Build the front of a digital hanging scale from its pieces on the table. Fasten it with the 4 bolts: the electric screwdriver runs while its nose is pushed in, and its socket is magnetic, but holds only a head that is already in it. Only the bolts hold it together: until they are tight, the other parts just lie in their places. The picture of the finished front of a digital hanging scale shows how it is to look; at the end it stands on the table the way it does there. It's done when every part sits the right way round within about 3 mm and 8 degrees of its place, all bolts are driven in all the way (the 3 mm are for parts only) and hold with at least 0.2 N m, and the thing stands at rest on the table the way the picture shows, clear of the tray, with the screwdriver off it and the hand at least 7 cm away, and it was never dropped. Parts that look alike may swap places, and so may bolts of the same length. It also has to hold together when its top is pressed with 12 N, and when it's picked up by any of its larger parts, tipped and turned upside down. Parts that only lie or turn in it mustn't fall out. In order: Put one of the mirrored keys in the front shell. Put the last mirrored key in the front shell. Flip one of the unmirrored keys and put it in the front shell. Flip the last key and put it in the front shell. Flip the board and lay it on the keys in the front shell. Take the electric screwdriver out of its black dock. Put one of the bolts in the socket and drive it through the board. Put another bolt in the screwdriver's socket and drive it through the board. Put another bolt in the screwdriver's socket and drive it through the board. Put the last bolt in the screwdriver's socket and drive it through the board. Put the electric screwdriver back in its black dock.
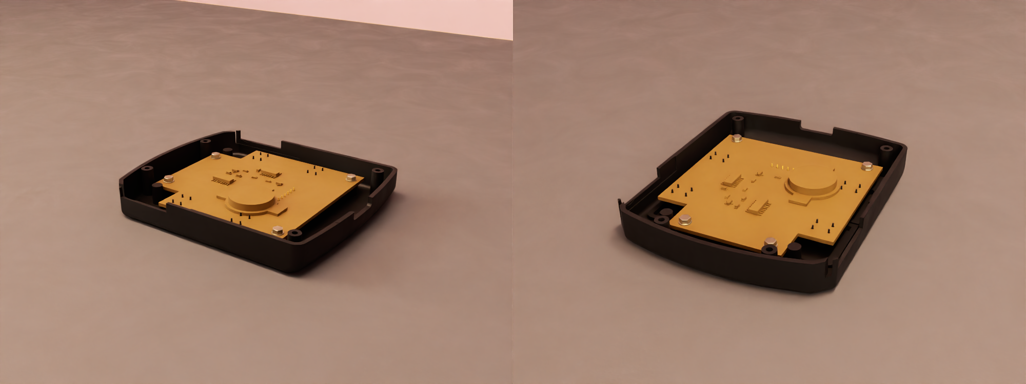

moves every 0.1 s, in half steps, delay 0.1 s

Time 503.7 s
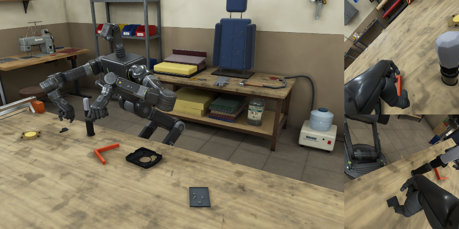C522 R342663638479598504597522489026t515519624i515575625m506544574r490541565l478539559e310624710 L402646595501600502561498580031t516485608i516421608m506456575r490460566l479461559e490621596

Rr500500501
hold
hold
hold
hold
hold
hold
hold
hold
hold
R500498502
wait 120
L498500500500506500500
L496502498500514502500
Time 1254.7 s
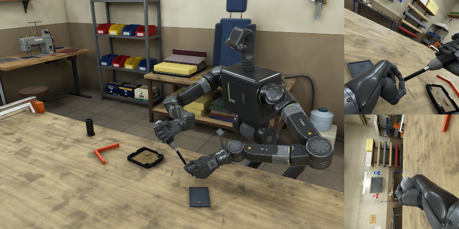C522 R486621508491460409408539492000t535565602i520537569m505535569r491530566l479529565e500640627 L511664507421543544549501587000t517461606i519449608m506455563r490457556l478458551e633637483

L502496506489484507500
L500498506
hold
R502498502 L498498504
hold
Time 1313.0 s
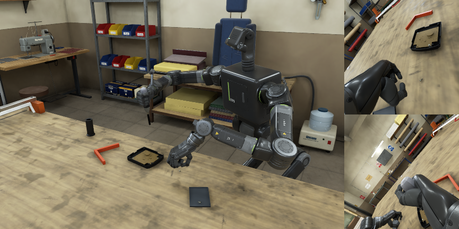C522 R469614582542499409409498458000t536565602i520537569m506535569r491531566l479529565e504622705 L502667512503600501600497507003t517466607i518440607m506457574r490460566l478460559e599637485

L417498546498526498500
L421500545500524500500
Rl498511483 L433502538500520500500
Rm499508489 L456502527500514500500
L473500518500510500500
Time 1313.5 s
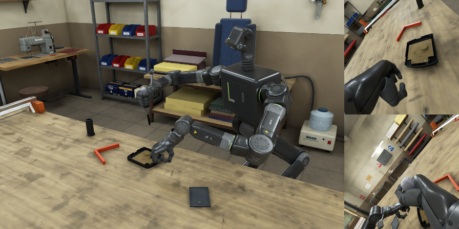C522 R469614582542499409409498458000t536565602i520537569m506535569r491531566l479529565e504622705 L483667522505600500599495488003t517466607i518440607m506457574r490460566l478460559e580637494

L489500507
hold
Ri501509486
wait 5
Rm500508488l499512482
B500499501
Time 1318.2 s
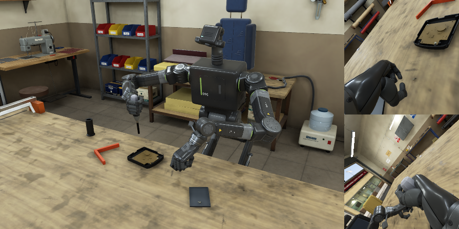C522 R466614560582499443443498418000t535566602i520537569m505535569r491531566l479529564e435622684 L507673515504600502593495537003t517466607i518440607m506457574r490460566l478460559e604640539

hold
hold
hold
hold
hold
hold
Rt499504498
Rr499512486
hold
hold
hold
hold
Ri502509486l498511483
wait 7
Rt498504497
hold
hold
Ri502509487
Rt498504498
Rl499512483
hold
hold
hold
hold
hold
hold
Ri501509486 L502498502
L499500508
L497504516
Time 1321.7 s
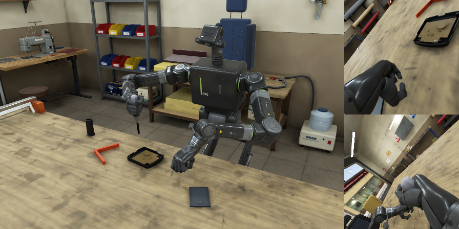C522 R466614560582499443443498418000t536565602i520537569m505535569r491531566l479529564e435622684 L508674514504600502593495537003t517466607i518440607m506457574r490460566l478460559e605640540

L494508528
L490510535
Rl498511482 L490516535
L490518527
L497516518
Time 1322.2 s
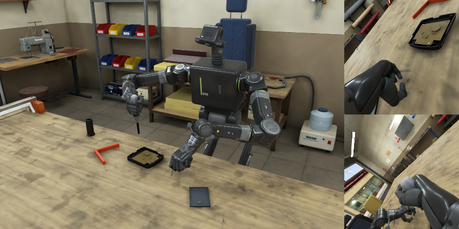C522 R466614560582499443443498418000t535565602i520537569m505535569r491531566l479529564e435622684 L505677520504600502593495537003t517466607i518440607m506457574r490460566l478460559e604642541

L499510508
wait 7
Rr498512485
hold
L502498502
hold
L502500502
Rt498505498 L500502502
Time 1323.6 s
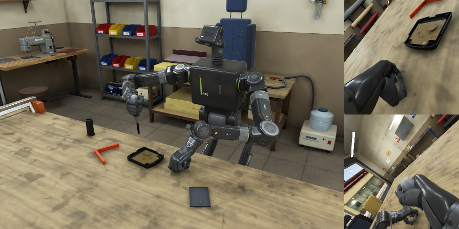C522 R466614560582499443443498418000t535565602i520537569m505535569r491530566l479529564e435622684 L505680523504600502593495537003t517466607i518440607m506457574r490460566l478460559e603644542

Rr499512485l499512483 L500502502
L500502502
L502500502
hold
hold
Li499500501
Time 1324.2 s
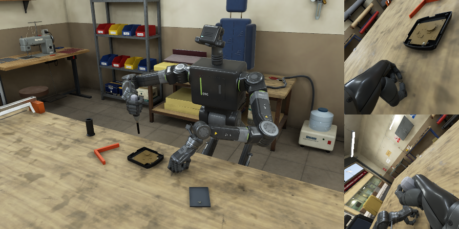C522 R466614560582499443443498418000t535565603i520537569m505535569r491531566l479529564e435622684 L504680523504600502593495537003t517466607i518440607m506457574r490460566l478460559e603644542

hold
Rt499505496
Ri502509486
hold
Li500499501
hold
L502504500
Rl498511483
Rt498504498 Li499499501
L502498502
Rr499512486 Li499498502
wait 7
Li499498501
L504500500
L502500500
Lt500495500i500505500
Li501505500
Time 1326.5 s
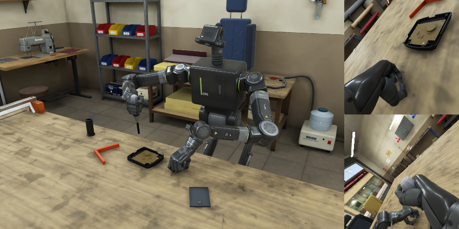C522 R466614560582499443443498418000t536565602i520537569m505535569r491531566l479529564e435622684 L504680523504600502593495537003t517466607i518440608m506457574r490460566l478460559e603644542

L502502500i501505500
Li501505500
Rl499512482 Lt500499500i500505500
Rr498512486 Lt500499500
Lt500496500i500502500
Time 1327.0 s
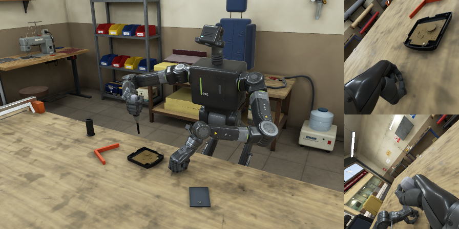C522 R466614560582499443443498418000t536565602i520537569m505535569r491531566l479529564e435622684 L504680523504600502593496537000t517461607i519447608m506457574r490460566l478460559e603644542

Lt500499499
Li500502499m500500498r500499498l501500499
Lm500500497r500500497l501500498
Lt500498499i500503499r500500497l500500497
Lm500500498r500500497
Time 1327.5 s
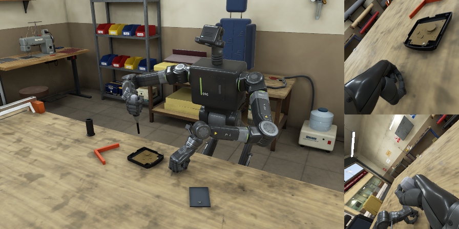C522 R466614560582499443443498418000t536565602i520537569m505535569r491531566l479529564e435622684 L504680523504600502593496537000t517461607i519448608m506457572r490460564l479460558e603644542

Rt497503498 Lm500500498r500499498
hold
Ri501509486l498512483
Rt498504498
hold
hold
hold
hold
hold
Rt499504497
Rr499512485
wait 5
Ri502509486 L504500502t501496498m500500499r500500499l500500499
Rt499504498 L504496502m500499498l500499498
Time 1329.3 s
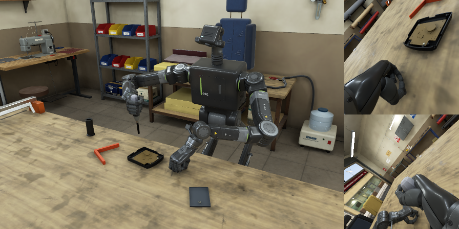C522 R466614560582499443443498418000t535565601i520537569m505535569r491531566l479529564e435622684 L504680523504600502593496537000t517462607i519448608m506457569r490459562l478460556e603644542

L504490502500506500500i501503498r500499498
L502484502500516502500m500500498
L502482500500528502500
L502488500500544502500
L504494498500556502500r500500499l501500499
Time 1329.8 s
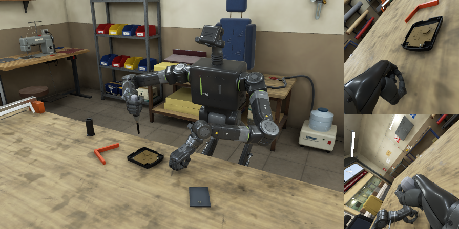C522 R466614560582499443443498418000t536565602i520537569m505535569r491531566l479529564e435622684 L504678523504600501597496525000t518461606i520448608m506456567r490458560l478459554e603643541

L504498498500562502500
L504498500500562502500
Rl498511483 L504498500500564502500
Rt498505498 L504498500500564502500
L506498500500564500500
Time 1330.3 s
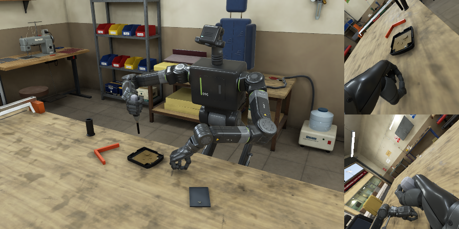C522 R466614560582499443443498418000t536565602i520537569m505535569r491531566l479529564e435622684 L504678523503600500597497474000t518461606i520448608m506456567r490458559l479459553e600641540

L506496500500564500500
Rt498505497 L506496500502564500500
L504498500502562502500i500504498
L504500500500558502500
L504500500500550502500t500498499i500502499
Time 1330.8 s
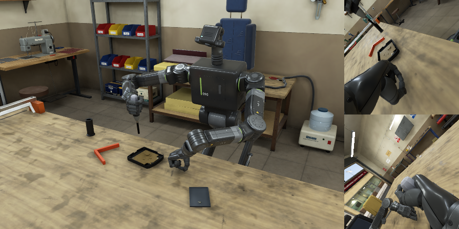C522 R466614560582499443443498418000t536565602i520537569m505535569r491531566l479529564e435622684 L505678523502600499571498429000t518461606i519448608m506456567r490458559l479459553e587636541

Rr499512486 L504504500500534500500t500499500i501500500
L504506500500518500500t500501500i500499500
R504496500 L504506500t500502500i500498500
Rt498505496l499512482 Lt500503500i500497500
Lt500505500i500493500m500500502r500500502l500500502
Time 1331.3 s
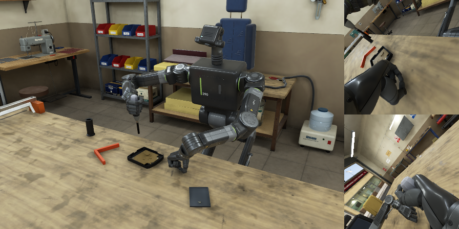C522 R466614560582499443443498418000t536565602i520537569m505535569r491531566l479529564e434622684 L505679523501600499555498416000t518462606i519447608m506456567r490458559l479459553e579633543

Li499493500m500500505l500501504
L502490502t500502500m500500506l500501504
L502484502r500500502l500501503
L502480500m500500503
L502484500r500500502l500500502
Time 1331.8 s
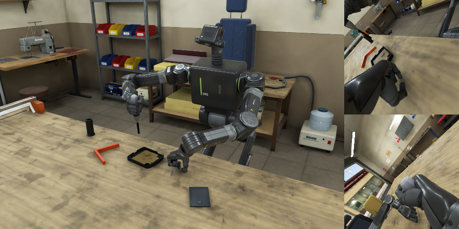C522 R466614560582499443443498418000t535566601i520537569m505535569r491531566l480529564e434622684 L505678523501600499555498416003t518466606i518439608m506456573r490458562l479461558e579633542

Rt498504498 Lr500500502
Ri501509486
Lr500500502
Lr500501501
Rl498511483 Lr500501501
Lr500501501
hold
hold
Rr498512486
hold
Rt499504498
hold
hold
hold
hold
Ri502509486
hold
hold
hold
hold
Rl499512482
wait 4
Rt498504497r499512485
hold
hold
hold
Rt498504498
hold
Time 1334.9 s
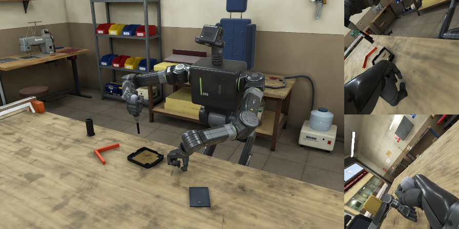C522 R466614560582499443443498418000t536565602i520537569m505535569r491531566l479529564e434622684 L505677523501600499555498416003t518466606i518439608m507457574r490460566l478461559e579632542

hold
Rl498511483
hold
hold
hold
hold
hold
hold
hold
Ri501509486
hold
hold
hold
hold
Rr499512486
hold
hold
Rl499512482
hold
hold
hold
hold
Ri502509486
hold
hold
hold
Rr498512486
hold
hold
Rl498511483
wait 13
Rr499512486
Rt499505497
Ri501509486
Rl499512482
hold
hold
hold
hold
hold
hold
Rt498504498
hold
hold
Ri502509486
hold
hold
Rl498512483
hold
hold
hold
hold
hold
hold
hold
hold
hold
hold
hold
Rr499512485
hold
hold
hold
hold
Rl498511483
hold
hold
hold
Ri501509486
hold
hold
Rr498512486
hold
hold
hold
hold
hold
Ri502509486
Rl499512482
hold
hold
hold
hold
hold
hold
hold
hold
L504496500
Rr499512485 L504492502
L504486502500498500500
L504482500502490498500
L504480498502480498500
L506482498504466498500e533504490
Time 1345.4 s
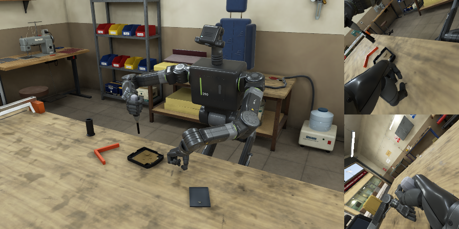C522 R466614560582499443443498418000t536565602i520537569m505535569r491531566l479529564e434622684 L505674523502600500558498418003t518466606i518439608m507457574r490460566l478461559e580632542

L508486501506454496500
L508490501508446497500
Rl498511483 L506494500508442497500
Rr499512486 L506496500508438497500
L508496501508436497500
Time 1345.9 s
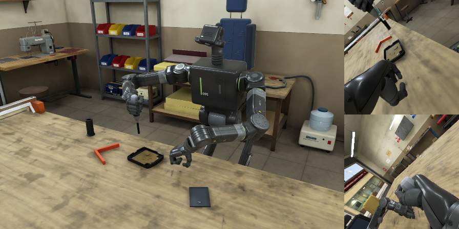C522 R466614560582499443443498418000t536565602i520537569m505535569r491531566l479529564e435622684 L506672523504600506585500448003t518466606i518439608m507457574r490460566l479461559e590635540

L510496501510436499500
L510498501510436501500e554512498
L508498499510438501500
L506498500510438501500
L506496500510436501500
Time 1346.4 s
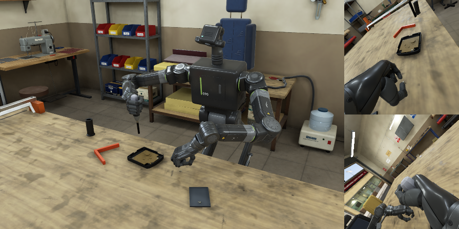C522 R466614560582499443443498418000t536565602i520537569m505535569r491531566l479529564e435622684 L507672522500599515600501498003t518466606i518439608m507457574r490460566l479461559e604639539

L508498501510436503500
L508496501510438503500
Ri501509486 L510498503510438505500
Rl499512483 L508498503510438505500
L508500503510438505500
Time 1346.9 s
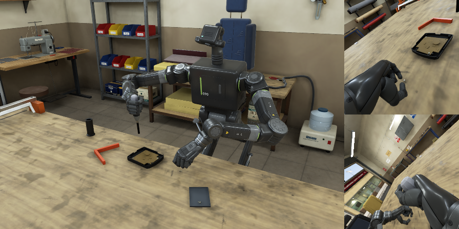C522 R466614560582499443443498418000t536565602i520537569m505535569r491531566l479529564e435622684 L509672523488597520588501548003t518466606i518439608m507457574r490460566l479461559e612642540

L508500503510436505500
L508500503508436507500
L508500503508436507500
L508498505508438507500
Rr498512486l498511483 L510498505506438506500
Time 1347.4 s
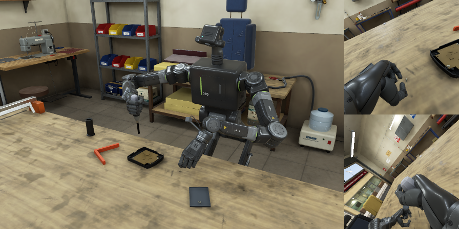C522 R466614560582499443443498418000t536565602i520537569m505535569r491531566l479529564e435622684 L510672523473595517552499585003t518466606i518439608m507457574r490460566l479461559e613647543

Rt498504497 L510500505505436508500e473524512
L510502505505438508500
Ri502509486 L510502503503440508500
L510502505504446506500
L510506505502454506500
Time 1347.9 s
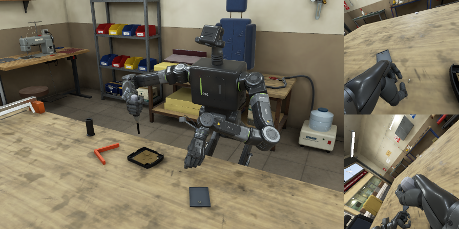C522 R466614560582499443443498418000t535565601i520537569m505535569r491531566l479529564e434622684 L512673523461592504504497600003t518466606i518439608m507457574r490460566l479461559e607653547

L508508505502468504500
Rt498504498 L506506502500480502500
Rm500509490 L504502502
hold
hold
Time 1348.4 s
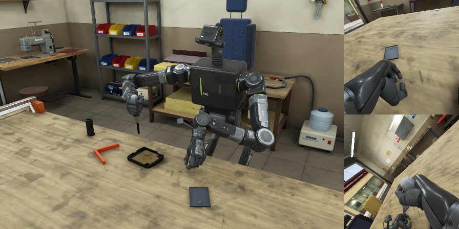C522 R466614560582499443443498418000t535565602i520537569m506535570r491531566l479529564e434622684 L513674524459591496483496599003t518466606i518439608m507457574r490460566l479461559e602657550

hold
Rm500508489
hold
hold
Rr499512485
Rl499512482
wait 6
Rt499504498
hold
hold
hold
Rm500508488
hold
Rl498511483
hold
hold
Rr499512486
Ri501509486
hold
hold
hold
hold
hold
Rm499508489
hold
hold
Rt498505497
hold
hold
hold
hold
Ri502509486r498512486l499512482 L502500500
Rm500508488 L498502500
L492506499
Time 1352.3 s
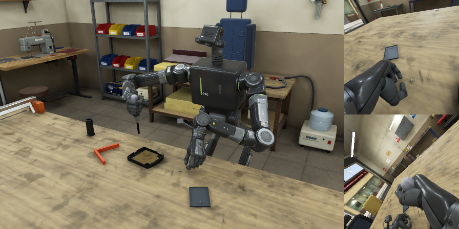C522 R466614560582499443443498418000t536565602i520537569m505535569r491531566l479529564e434622684 L513674524459591497484496599003t518466606i518439608m507457574r490460566l479461559e602657550

L480510497502502502500
L474516494502504502500e484496499
L476518494500504500500
L482516497
L490512501500502500500
